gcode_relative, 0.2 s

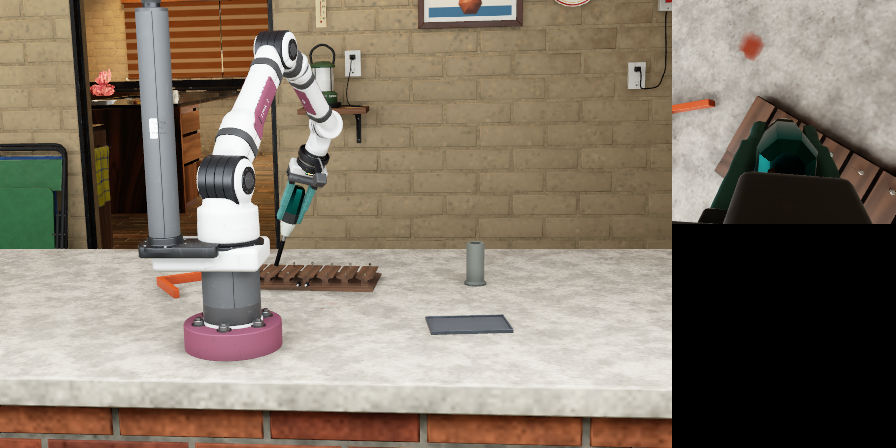R 505 -24 141, 30 39 -87, 37 -89 -27, 33. Camera -1460 -347 487, 98 11 -18, 11 -99 -2

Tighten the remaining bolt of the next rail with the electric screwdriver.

G91 G1 X1.6 Y-6.6 Z-1.4 A3.2 B0.3 C0.1 S0.4
